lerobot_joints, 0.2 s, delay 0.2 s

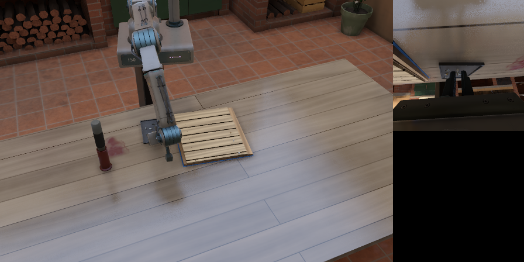R joints -1 81 11 59 -18 91 -2, 530 22 31, -73 -24 -64, 31 -95 0, 10. Torso joints 604. Base. Camera 1711 56 1097, -74 8 -66, 12 99 0
{"j1.pos": -1.5, "j2.pos": 81.2, "j3.pos": 10.5, "j4.pos": 58.9, "j5.pos": -18.0, "j6.pos": 91.0, "j7.pos": -1.7, "grip.pos": 9, "t1.pos": 603.9, "forward.pos": 0.0, "left.pos": 0.0, "turn_left.pos": 0.0}

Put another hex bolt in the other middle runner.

{"j1.pos": -1.1, "j2.pos": 79.9, "j3.pos": 10.4, "j4.pos": 63.0, "j5.pos": -18.1, "j6.pos": 88.3, "j7.pos": -1.1, "grip.pos": 9, "t1.pos": 603.9, "forward.pos": 0.0, "left.pos": 0.0, "turn_left.pos": 0.0}
